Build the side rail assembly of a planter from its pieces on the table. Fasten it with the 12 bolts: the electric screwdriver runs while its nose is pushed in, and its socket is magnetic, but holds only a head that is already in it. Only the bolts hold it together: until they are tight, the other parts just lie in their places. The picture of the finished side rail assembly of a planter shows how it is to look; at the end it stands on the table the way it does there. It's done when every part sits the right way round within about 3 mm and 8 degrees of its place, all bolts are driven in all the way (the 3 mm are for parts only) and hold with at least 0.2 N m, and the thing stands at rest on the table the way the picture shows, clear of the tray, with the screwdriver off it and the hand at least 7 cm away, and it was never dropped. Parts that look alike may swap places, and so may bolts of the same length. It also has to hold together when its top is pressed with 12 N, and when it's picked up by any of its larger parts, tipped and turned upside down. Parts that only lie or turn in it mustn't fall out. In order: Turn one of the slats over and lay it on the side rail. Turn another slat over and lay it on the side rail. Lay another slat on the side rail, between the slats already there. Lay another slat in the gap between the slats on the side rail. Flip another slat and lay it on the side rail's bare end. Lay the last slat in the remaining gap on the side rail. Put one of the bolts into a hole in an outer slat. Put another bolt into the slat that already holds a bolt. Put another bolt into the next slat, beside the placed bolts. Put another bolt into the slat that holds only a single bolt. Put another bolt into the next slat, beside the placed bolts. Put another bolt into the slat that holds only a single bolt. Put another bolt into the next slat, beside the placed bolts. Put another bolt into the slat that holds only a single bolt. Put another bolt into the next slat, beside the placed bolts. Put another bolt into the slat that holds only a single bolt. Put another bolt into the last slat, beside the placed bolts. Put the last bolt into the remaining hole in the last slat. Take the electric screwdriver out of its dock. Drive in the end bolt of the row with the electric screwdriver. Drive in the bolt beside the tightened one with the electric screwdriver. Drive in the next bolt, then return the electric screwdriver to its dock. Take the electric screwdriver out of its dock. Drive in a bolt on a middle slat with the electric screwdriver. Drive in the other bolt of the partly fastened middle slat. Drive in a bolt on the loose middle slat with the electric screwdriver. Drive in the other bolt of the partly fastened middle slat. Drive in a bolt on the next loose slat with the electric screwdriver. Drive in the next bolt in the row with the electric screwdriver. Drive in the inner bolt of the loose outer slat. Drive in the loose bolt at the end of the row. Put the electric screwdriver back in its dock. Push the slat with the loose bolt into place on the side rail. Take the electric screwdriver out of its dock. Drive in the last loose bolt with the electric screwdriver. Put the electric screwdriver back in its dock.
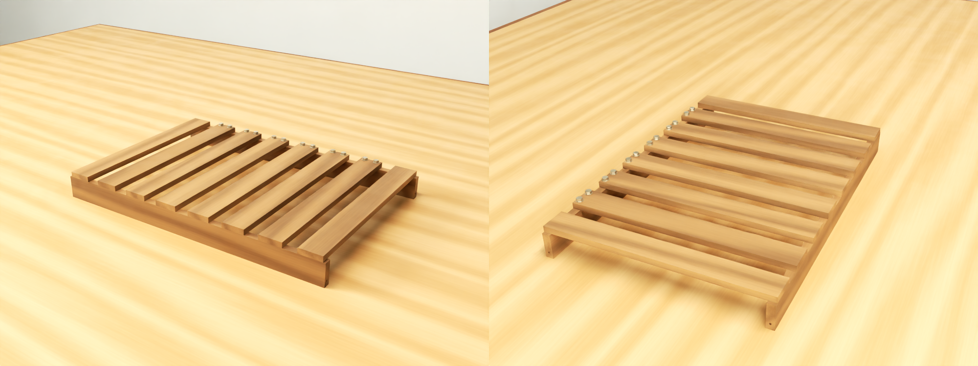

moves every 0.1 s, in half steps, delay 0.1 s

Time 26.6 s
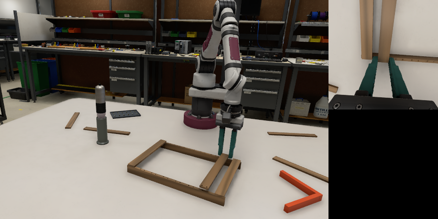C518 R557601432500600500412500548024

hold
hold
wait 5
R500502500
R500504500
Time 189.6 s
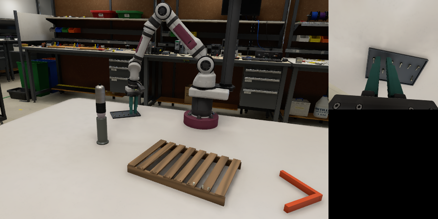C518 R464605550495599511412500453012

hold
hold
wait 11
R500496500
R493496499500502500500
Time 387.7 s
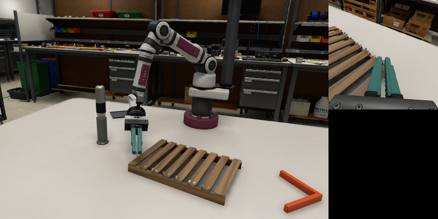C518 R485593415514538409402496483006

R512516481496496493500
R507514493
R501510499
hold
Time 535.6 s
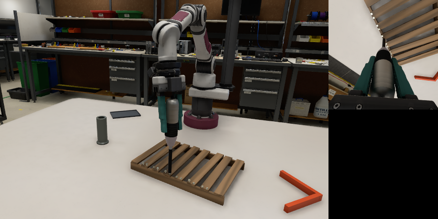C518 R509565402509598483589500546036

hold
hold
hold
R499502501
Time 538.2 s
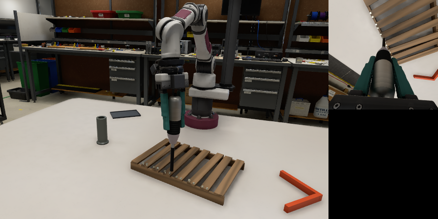C518 R510564402509598484589500546036

R494500500
R499502501
hold
R500502500
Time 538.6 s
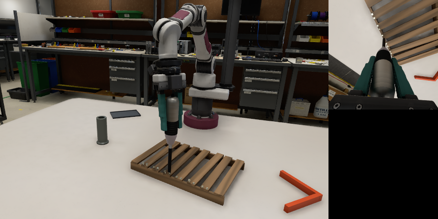C518 R509564402508598484589500546036

hold
R500500500
hold
hold
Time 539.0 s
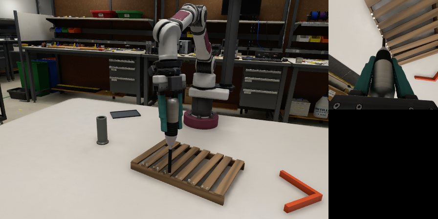C518 R509565402509598484589500546036

hold
hold
hold
hold
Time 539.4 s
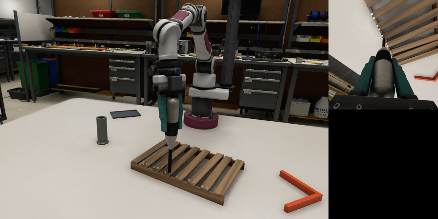C518 R509565402509598484589500546036

hold
hold
hold
R499500501
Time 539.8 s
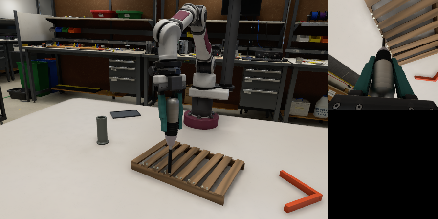C518 R509565402509598484589500546036

hold
R497500503
hold
hold
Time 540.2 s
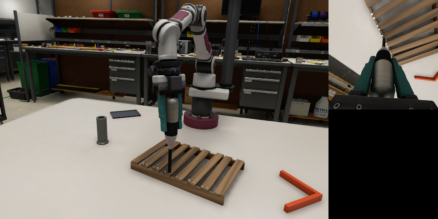C518 R509565402509598484589500546036

R500504503
hold
R500504500
hold
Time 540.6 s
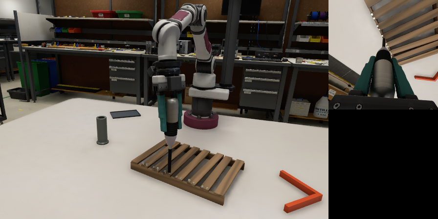C518 R509565402509598483589500546036

hold
hold
hold
hold
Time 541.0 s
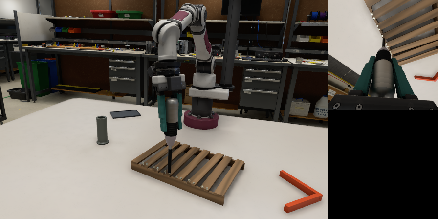C518 R509565402509598484589500546036

hold
hold
hold
hold
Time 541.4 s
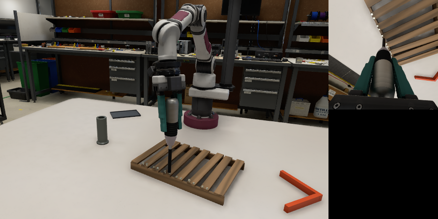C518 R509565402509598484589500546036

hold
hold
hold
hold
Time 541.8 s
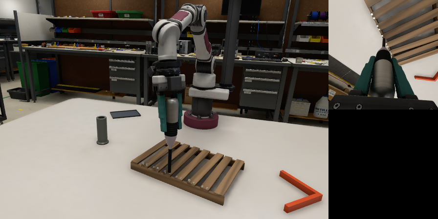C518 R509565402509598484589500546036

R499504501
R497506503
R499508504
R500508503
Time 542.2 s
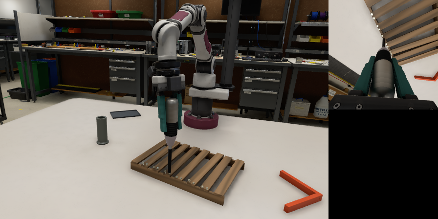C518 R509565402509598483589499546036

hold
hold
hold
hold
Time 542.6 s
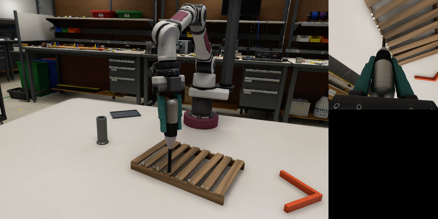C518 R509565402509598483589500546036

hold
hold
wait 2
R499504501
hold
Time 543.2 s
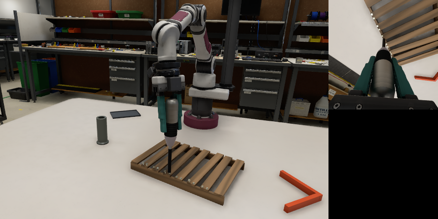C518 R509565402509598483589499546036

hold
hold
hold
hold
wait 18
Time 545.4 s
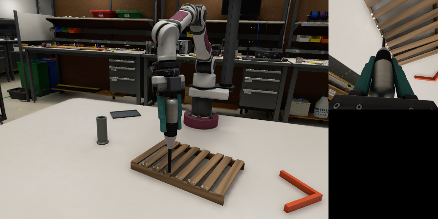C518 R509565402509598483589499546036

hold
R499500501
R499496501
R499498501
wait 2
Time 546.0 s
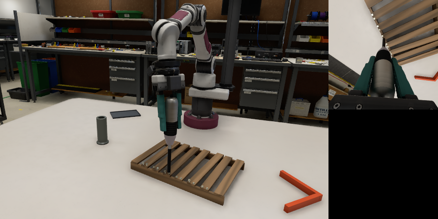C518 R509564402509598484589500546036

hold
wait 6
R500496500
R500494500
R506492500
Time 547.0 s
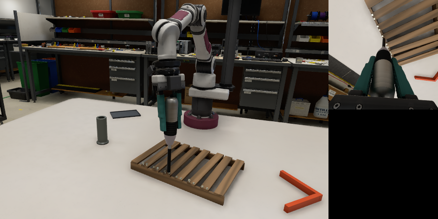C518 R509564402508598484589500546036

R510492498
R511494497
R510496498
R507498501
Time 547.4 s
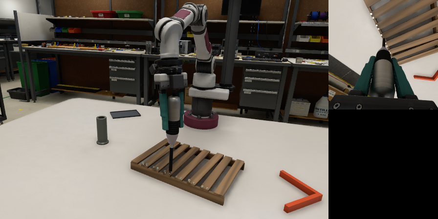C518 R511564402508598484589500546036

R503498500
hold
hold
hold
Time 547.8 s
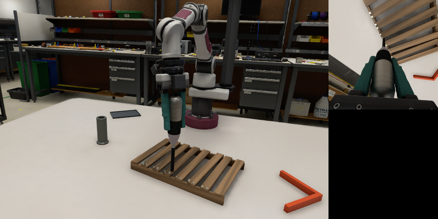C518 R511564402508598484589500546036

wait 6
R497498500
R492498500
R490498502
R493500499
hold
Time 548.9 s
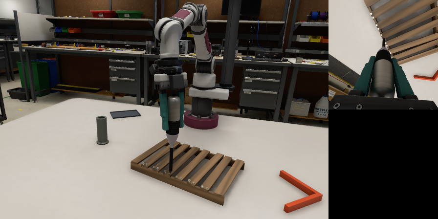C518 R510564402509598484589500546036

hold
R500500500
R499504501
hold
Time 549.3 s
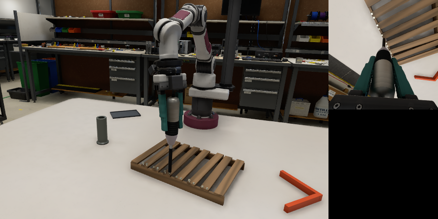C518 R509565402508598484589500546036

hold
hold
hold
hold
hold
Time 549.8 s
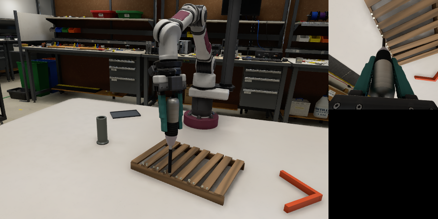C518 R509565402509598484589500546036

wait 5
R497498500
hold
hold
R500500500
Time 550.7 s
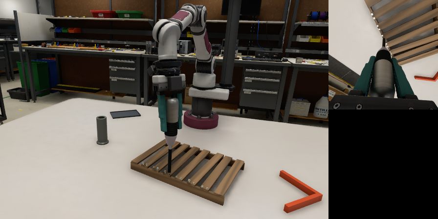C518 R509565402509598484589499546036

R500502500
R499504501
hold
hold
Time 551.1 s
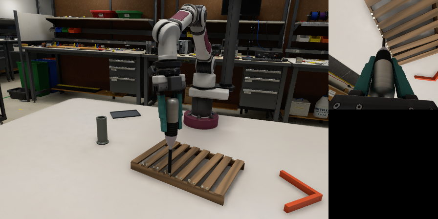C518 R509565402509598484589499546036

hold
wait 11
R499498501
R499492501
R504490501
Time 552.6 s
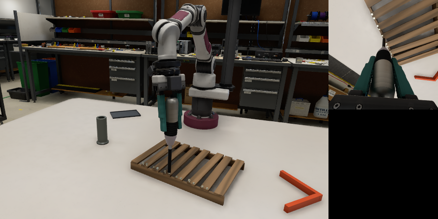C518 R509564402508598484589500546036

R511492500
R511494500
R508496500
R506496500
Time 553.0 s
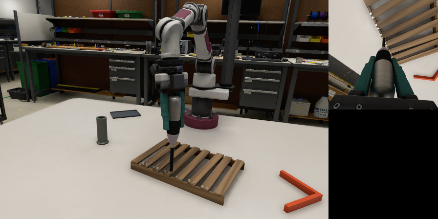C518 R511563402508598484589500546036

hold
hold
R500498500
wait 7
R499498499
R493498499
R490500499
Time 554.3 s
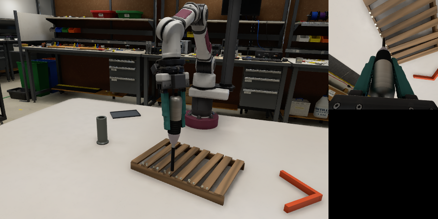C518 R511563402509598484589500546036

R492500500
R494500500
R497502500
R497502500
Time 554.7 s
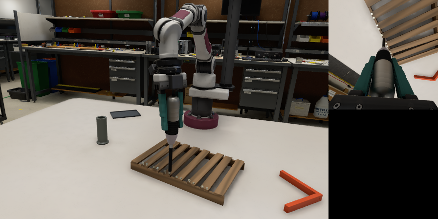C518 R509564402508598484589500546036

R497502500
R500502500
hold
hold
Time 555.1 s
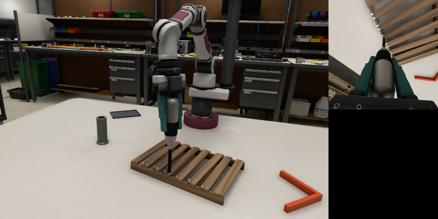C518 R509565402509598484589500546036

hold
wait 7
R499498501
R497498503
hold
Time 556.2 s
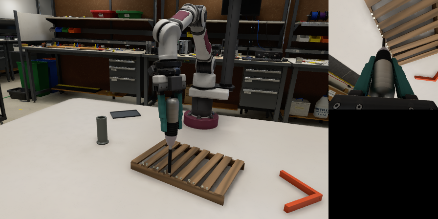C518 R509565402509598484589500546036

R500500500
R500502500
R500504500
hold
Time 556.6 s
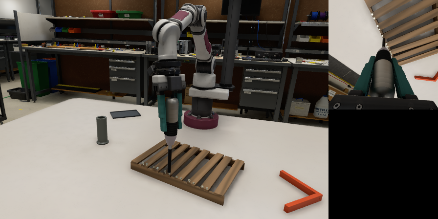C518 R509565402509598484589500546036

R500504500
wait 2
R499504501
hold
R500504500
hold
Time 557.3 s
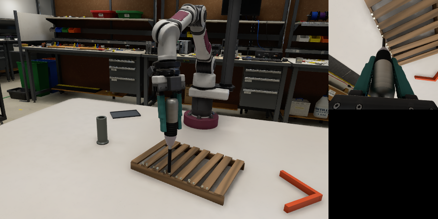C518 R509565402509598484589499546036

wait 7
R499506501
R499508501
R499510501
R500510500
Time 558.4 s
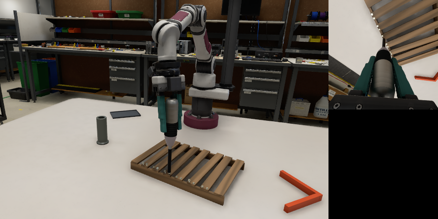C518 R509565402509598484589499546036

hold
hold
hold
hold
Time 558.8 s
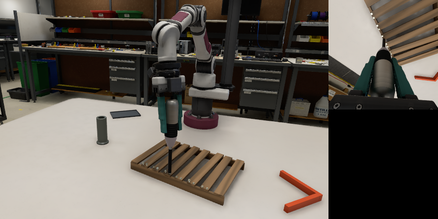C518 R509566402510598484589499546036

hold
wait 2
R499504501
hold
hold
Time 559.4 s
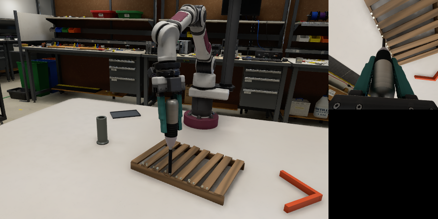C518 R509565402510598484589499546036

hold
hold
hold
hold
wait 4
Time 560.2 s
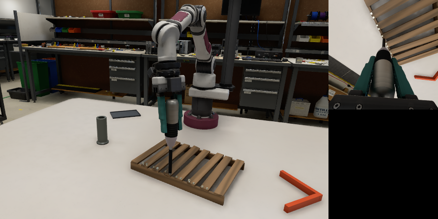C518 R509565402510598483589499546036

hold
hold
hold
hold
hold
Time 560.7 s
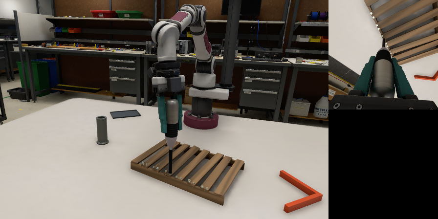C518 R509565402510598483589499546036

hold
hold
hold
hold
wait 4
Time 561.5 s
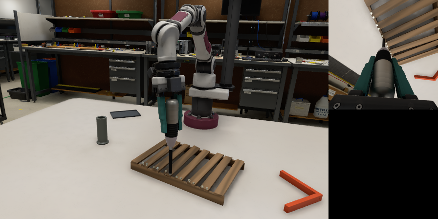C518 R509565402510598483589499546036

hold
R496500501
R496496501
R496494501
R497494500
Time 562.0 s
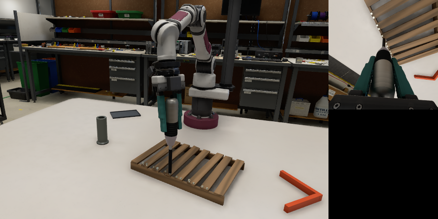C518 R509565402509598484589499546036

R504494499
R508492500
R508494500
R506496500
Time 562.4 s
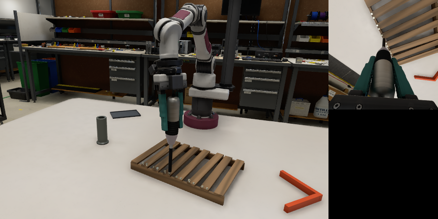C518 R510564402508598484589500546036

hold
R501498501
hold
hold
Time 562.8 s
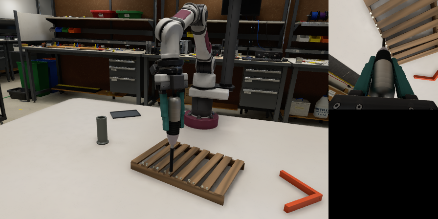C518 R511564402508598484589500546036

hold
hold
hold
hold
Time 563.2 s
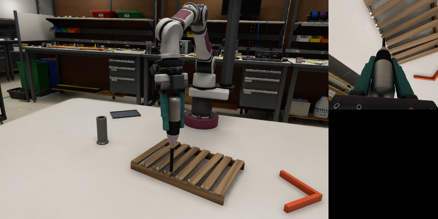C518 R511564402508598484589500546036

hold
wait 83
R497494500
R490490502
R486492503
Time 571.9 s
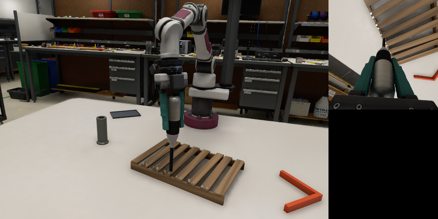C518 R510563402509598484589500546036

R484500502
R489504500
hold
R499498501
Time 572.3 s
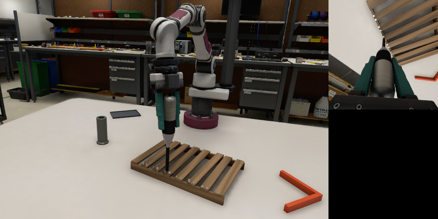C518 R507564402509598484589500546036

hold
hold
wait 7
R497498503
R493498507
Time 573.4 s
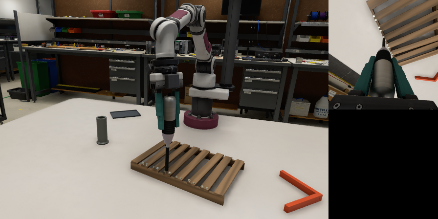C518 R507563403508598484589500546036

R492498509
R494500506
R497500503
R499500501
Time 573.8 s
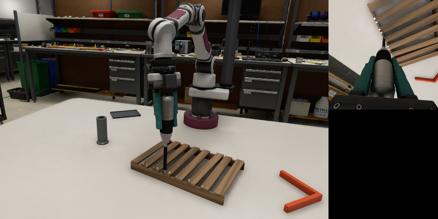C518 R506564404508598484589500546036

R501500501
R501502501
hold
hold
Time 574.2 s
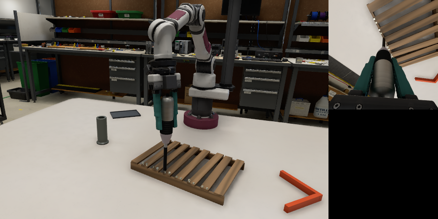C518 R506565404509598484589500546036

R500498500
hold
hold
hold
hold
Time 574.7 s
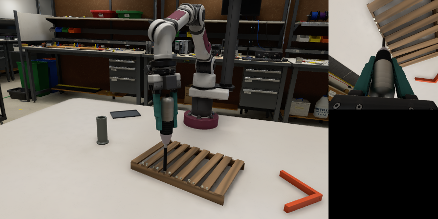C518 R506565404508598484589500546036

hold
hold
hold
hold
hold
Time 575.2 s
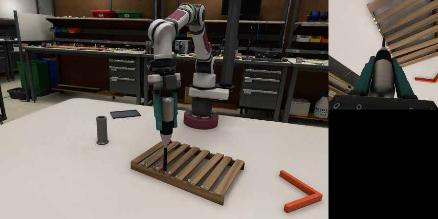C518 R506565404508598484589500546036

hold
hold
hold
hold
